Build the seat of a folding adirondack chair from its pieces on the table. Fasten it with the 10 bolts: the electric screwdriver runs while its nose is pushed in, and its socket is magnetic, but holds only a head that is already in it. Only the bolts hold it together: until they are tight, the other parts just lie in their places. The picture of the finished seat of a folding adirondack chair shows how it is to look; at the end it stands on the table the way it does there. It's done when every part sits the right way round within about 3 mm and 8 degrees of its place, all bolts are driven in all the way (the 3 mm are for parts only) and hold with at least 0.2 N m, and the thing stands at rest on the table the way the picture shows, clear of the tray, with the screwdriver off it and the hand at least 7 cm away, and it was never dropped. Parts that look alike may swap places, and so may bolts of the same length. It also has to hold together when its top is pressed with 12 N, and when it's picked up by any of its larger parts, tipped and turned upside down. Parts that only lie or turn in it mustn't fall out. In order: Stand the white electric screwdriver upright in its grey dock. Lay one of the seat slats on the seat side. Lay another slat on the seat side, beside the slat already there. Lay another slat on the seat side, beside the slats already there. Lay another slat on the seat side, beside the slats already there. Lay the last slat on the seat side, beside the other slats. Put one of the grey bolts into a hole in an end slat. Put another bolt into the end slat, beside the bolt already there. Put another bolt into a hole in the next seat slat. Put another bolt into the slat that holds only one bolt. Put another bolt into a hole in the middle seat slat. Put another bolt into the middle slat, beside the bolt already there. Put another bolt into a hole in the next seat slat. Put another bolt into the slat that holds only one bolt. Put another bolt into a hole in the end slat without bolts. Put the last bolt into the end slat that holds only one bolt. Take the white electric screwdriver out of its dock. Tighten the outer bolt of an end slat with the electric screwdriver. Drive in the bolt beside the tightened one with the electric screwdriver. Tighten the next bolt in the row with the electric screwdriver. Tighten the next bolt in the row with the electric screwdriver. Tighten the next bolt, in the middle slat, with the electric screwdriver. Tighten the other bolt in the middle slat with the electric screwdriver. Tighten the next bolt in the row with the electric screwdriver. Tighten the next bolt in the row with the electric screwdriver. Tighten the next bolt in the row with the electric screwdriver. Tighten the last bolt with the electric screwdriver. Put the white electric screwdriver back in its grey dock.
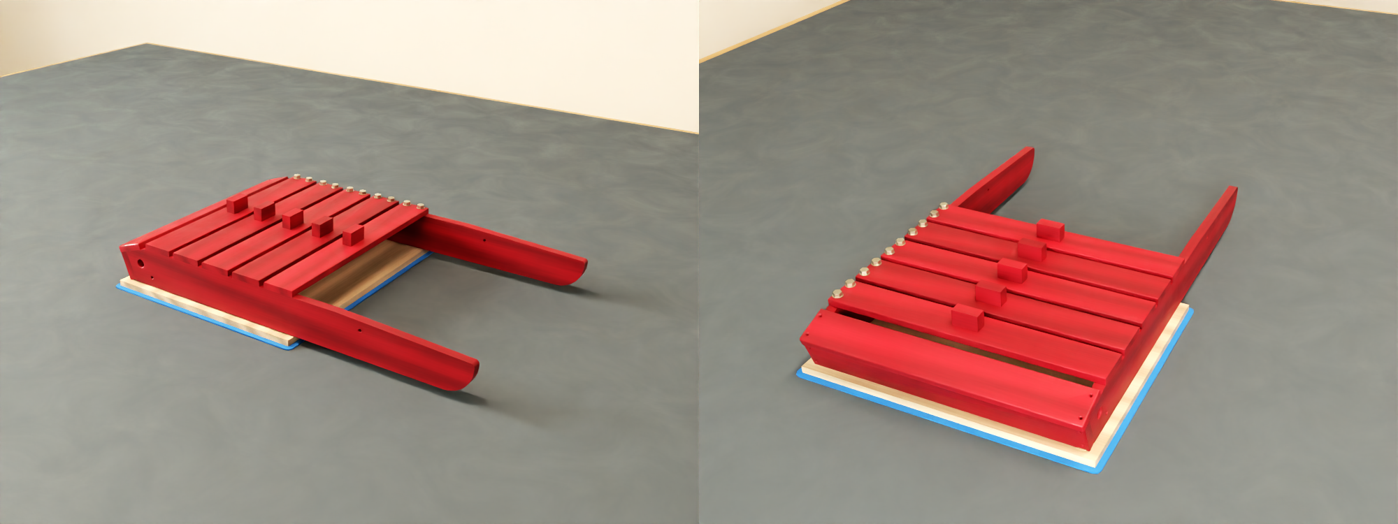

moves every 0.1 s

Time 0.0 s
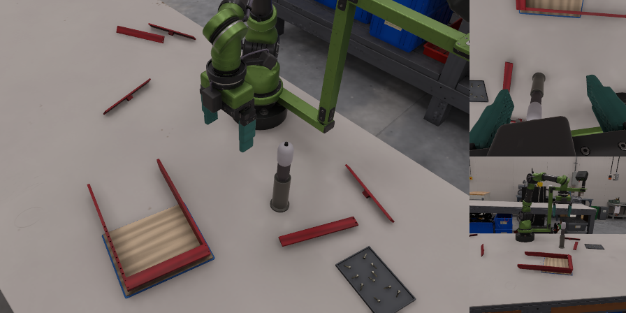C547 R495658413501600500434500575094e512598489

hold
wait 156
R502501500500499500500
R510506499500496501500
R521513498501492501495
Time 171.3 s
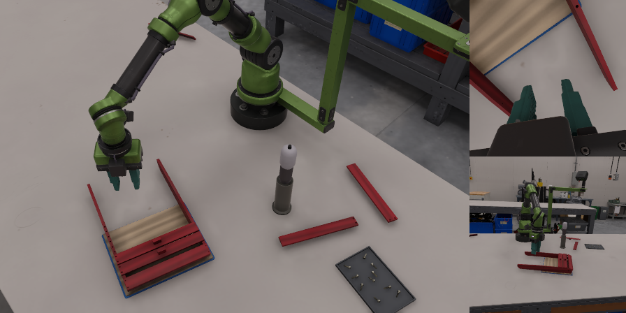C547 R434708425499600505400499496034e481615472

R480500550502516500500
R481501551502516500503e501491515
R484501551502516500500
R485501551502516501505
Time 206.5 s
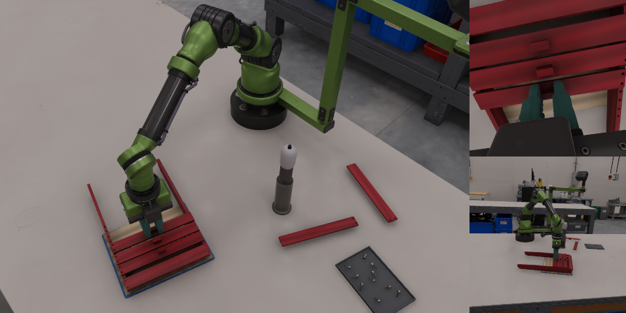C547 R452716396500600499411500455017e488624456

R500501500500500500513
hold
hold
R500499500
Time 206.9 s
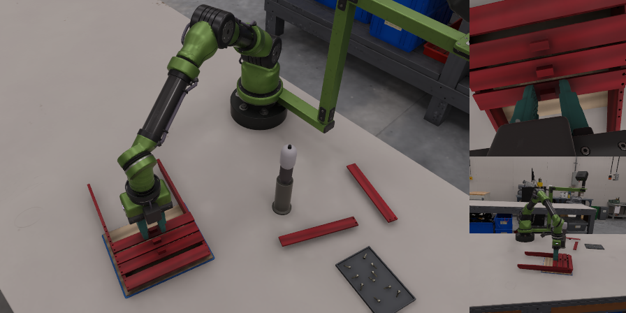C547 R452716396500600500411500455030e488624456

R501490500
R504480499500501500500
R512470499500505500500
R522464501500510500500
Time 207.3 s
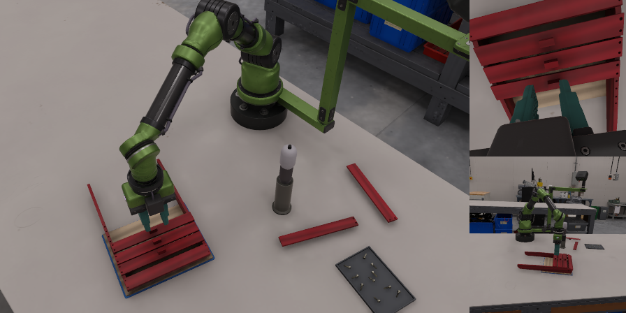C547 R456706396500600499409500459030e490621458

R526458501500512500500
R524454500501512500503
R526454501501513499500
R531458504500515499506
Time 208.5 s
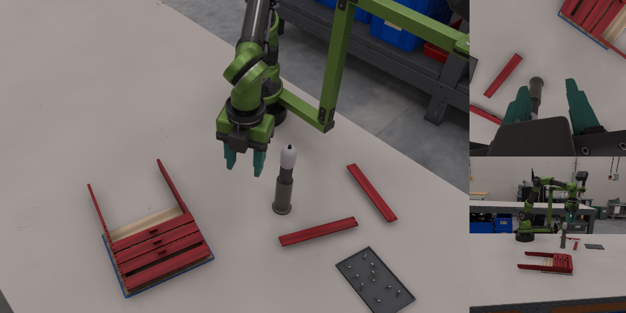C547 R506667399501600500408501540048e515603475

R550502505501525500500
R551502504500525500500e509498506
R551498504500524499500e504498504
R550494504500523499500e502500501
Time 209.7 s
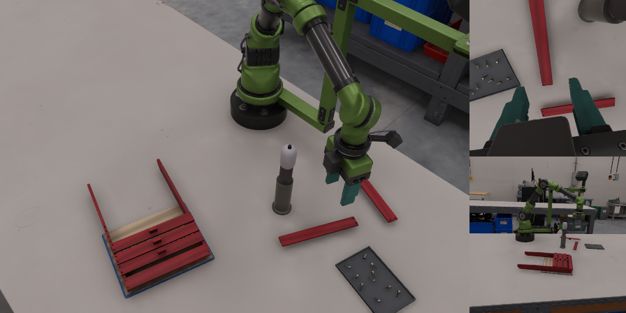C547 R555695404501600501465499594053e522607469

R510533499500504500500
R506522499499502500500
R504515500499502500500
R504514501500502500500
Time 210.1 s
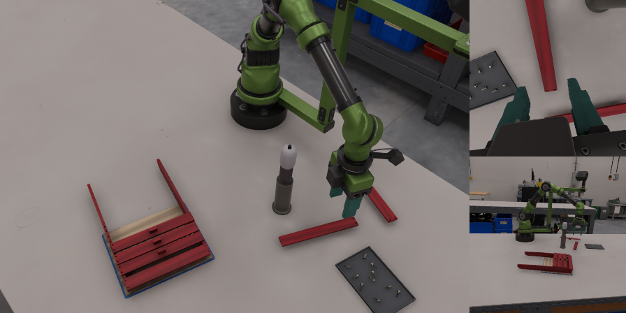C547 R557704404500600500469500595050e523611464

R504515501500502500500
R503514501
R502509501
R501504500
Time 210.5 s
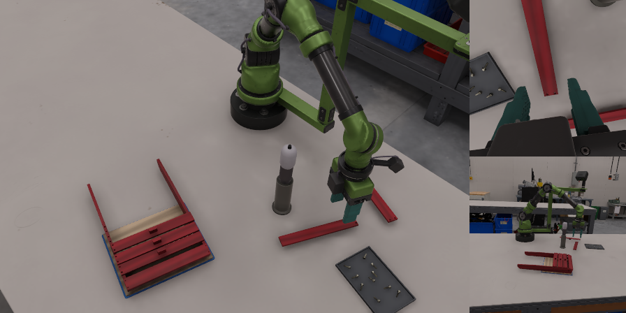C547 R559709404500600500471500596050e524612462

hold
hold
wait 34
R500498500
R498487499
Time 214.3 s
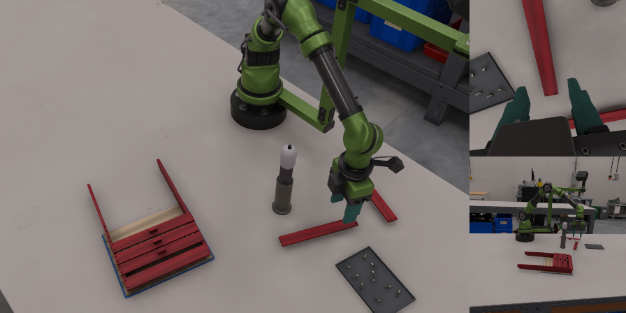C547 R559709404500600500471500596050e524612461

R495474498500500500497
R490464496500500500507
R484464494500500500504
R480492494
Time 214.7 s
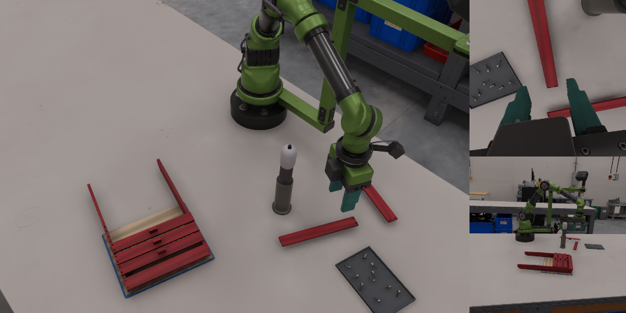C547 R555696402501600500470500596047e522608467

R480524495
R483542497
R487545498e494513482
R493541499
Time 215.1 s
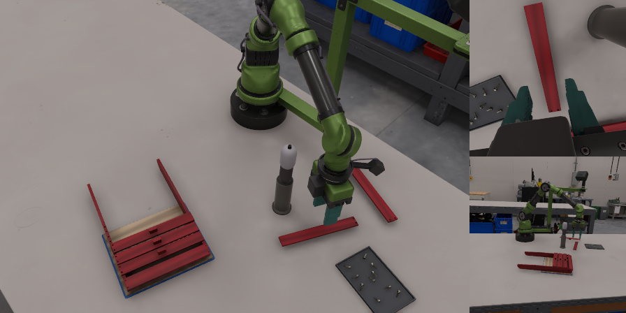C547 R547710401500600500471500596044e519612461

R497535499
R499526499
R499518500
R500514500
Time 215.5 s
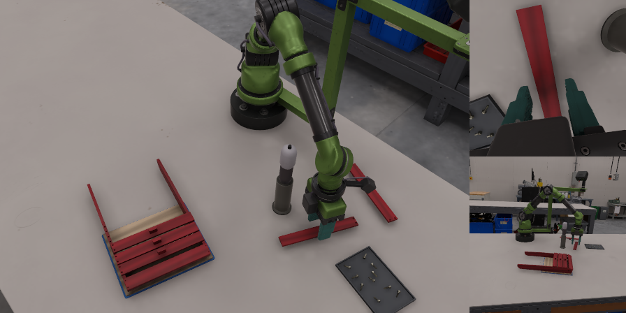C547 R546722400500600500471500596044e520617456

R501513500
R501508500
hold
hold
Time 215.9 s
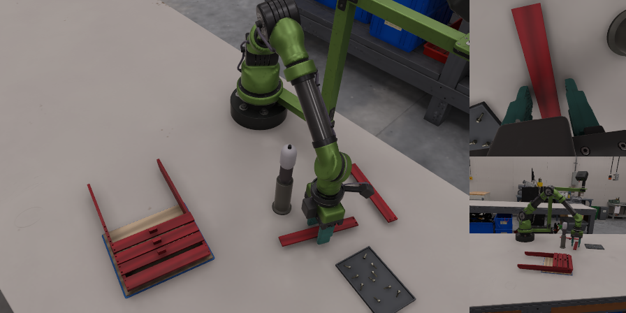C547 R546725400500600500471500596044e520618454

R500500500500500500460
R500500500500500500460
R500500500500500500460
hold
R500500500500500500460
hold
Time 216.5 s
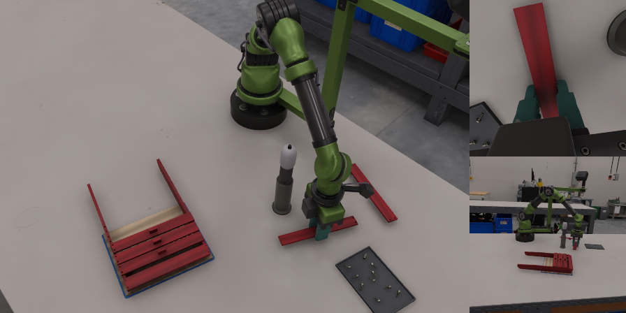C547 R546725400500600500471500596024e520618454

hold
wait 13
R500498500
R499489499
R495480498500501500500
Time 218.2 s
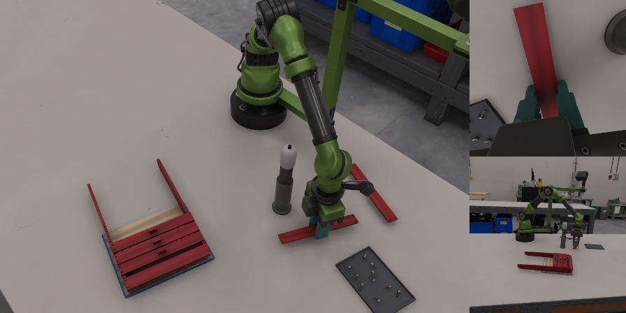C547 R546722400500600500471500596024e520618455

R481477495501506500500
R465478492501511500500
R456481492501514500500
R453485494501514500500
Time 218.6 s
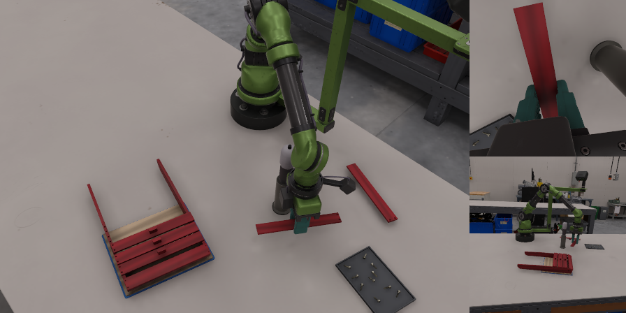C547 R531713397501600501487499599024e515614459

R450486495501514500500
R449486496501514500500
R448487499501514501500
R449489503501513501500
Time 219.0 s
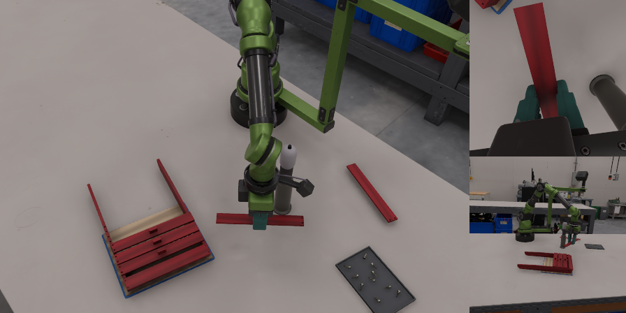C547 R509708396501600502508498600024e508612462

R448493505500513500500
R448498508500513500500
R449501511500513500500
R449502514500513500500e480500507
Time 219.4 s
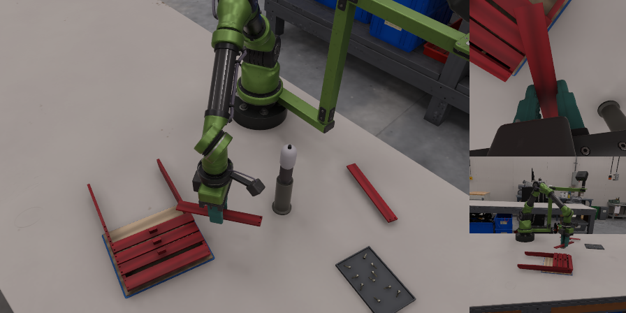C547 R486707400502600502527497596024e501611465

R450502517500512501500
R451502518501512501500
R452501521501513500500
R452501524500513500500
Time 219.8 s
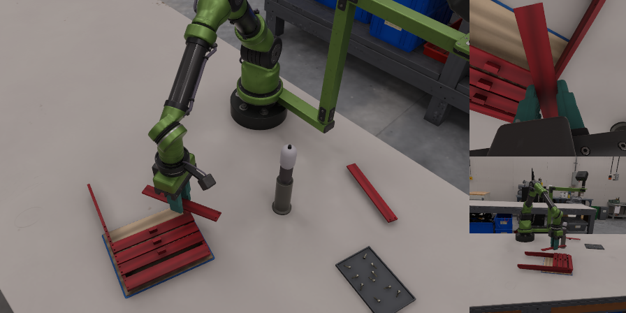C547 R465707409502600503545497589024e493611468

R455500527500512501500
R457499530500512500500
R459499532500513500500
R460500533500513500500
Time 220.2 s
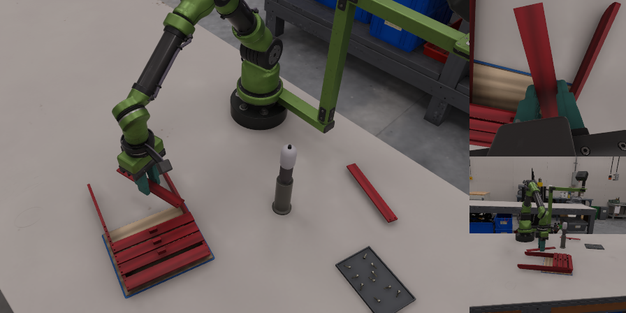C547 R447707422502600502561497579024e487611473

R462500535500512501500
R463500538500512501500
R466499540500513500500
R468498542500514500500
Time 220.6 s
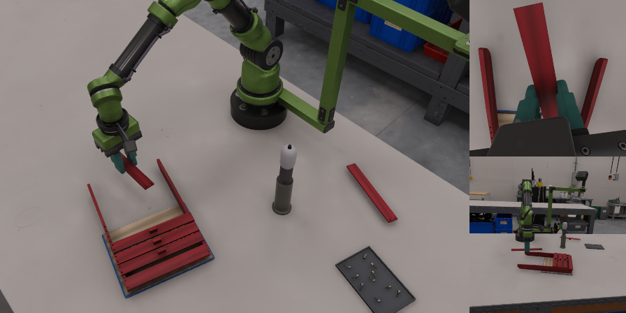C547 R431707439502600501575498566024e483610479

R470499544500514501500
R471500546500514501500
R474500546500514500500
R476501545500515500500
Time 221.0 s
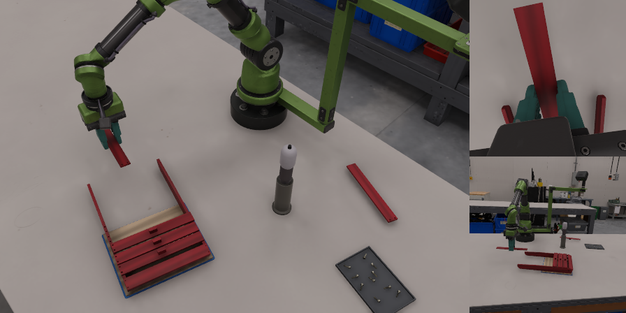C547 R419707458502600500587498549024e479609485

R480511543500514501500e488502515
R484524539500513501500
R488532532500511501500
R490532524500508501500
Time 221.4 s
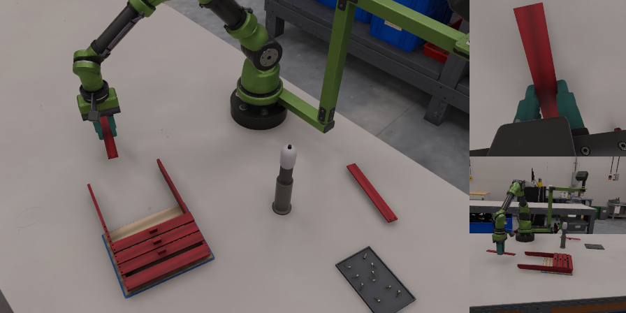C547 R412717474501600500595499532024e473612490

R494525515500504501500
R498517506
R500513501
R500511500
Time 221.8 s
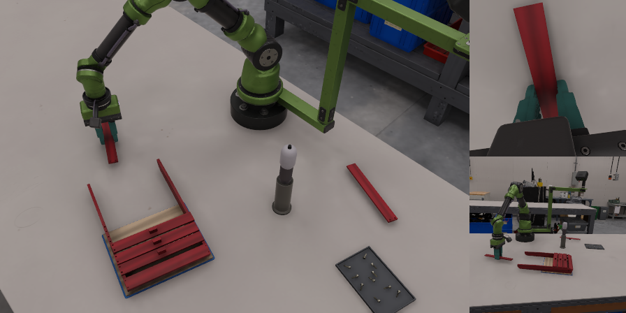C547 R411725477500600500595500530024e468615490

R501507500
hold
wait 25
R501503500500500499520
hold
